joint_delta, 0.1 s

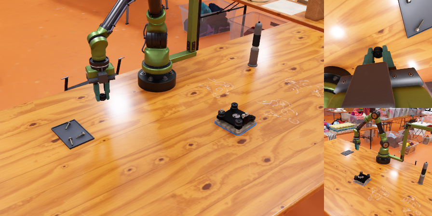R joints 39 17 -37 121 -1 54 -84, 104 -323 94, 0 0 -100, -25 -97 0, 25. Camera 1199 -852 815, -68 50 -54, 59 81 1

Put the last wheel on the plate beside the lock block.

R429490504471478543624475
